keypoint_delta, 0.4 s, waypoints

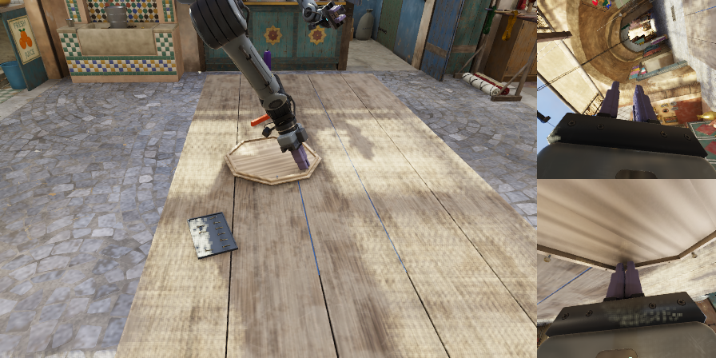R 116 561 965, 42 89 -15, 41 -4 91, 6. L 263 185 1434, 5 -21 -98, 60 79 -14, 27. Base. Camera 595, 0 54 84, 100 -1 0

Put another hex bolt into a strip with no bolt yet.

R499505499503499506498500495 B500500500
